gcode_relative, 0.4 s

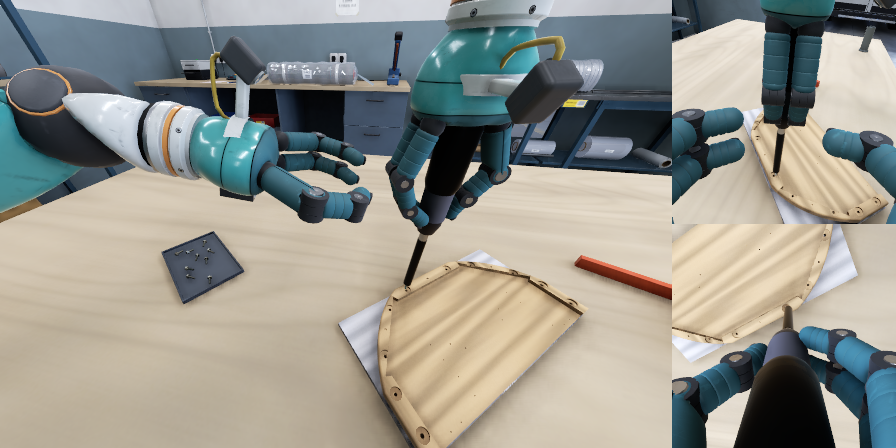R 418 -45 169, 2 0 -100, -26 97 -1, 19, tips 0 -18 144, 12 18 146, -12 18 145. L 398 33 200, 25 -94 -25, -97 -26 2, 50, tips 0 34 131, 12 -34 134, -12 -34 134. Base. Head 12 36. Camera 194 18 298, 79 16 -59, 20 -98 0

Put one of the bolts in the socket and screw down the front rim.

T1 G91 G1 X0.0 Y0.0 Z0.0 A0.0 B0.0 C0.0 S4.2
T2 G91 G1 X1.0 Y-12.7 Z-0.4 A-0.1 B-0.9 C0.3 S60.1
T2 M100 (thumb) 0.0 1.9 2.4
